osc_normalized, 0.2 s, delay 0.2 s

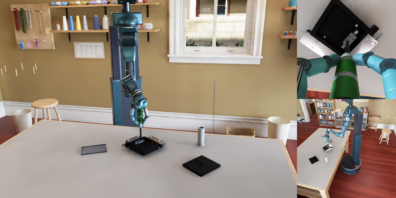R 485 -35 929, 1 2 -100, -80 -60 -2, 24, tips 0 -20 151, 18 10 151, -18 10 151. Base. Camera 1959 -369 1548, -92 24 -30, 26 96 -3

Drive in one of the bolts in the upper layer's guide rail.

[0.000, 0.000, 0.000, 0.000, 0.000, 0.000, 0.87, 0.000, 0.000, 0.000, 0.000, 0.000, 0.000, 0.000, 0.000, 0.000, 0.000, 0.000, 0.000]
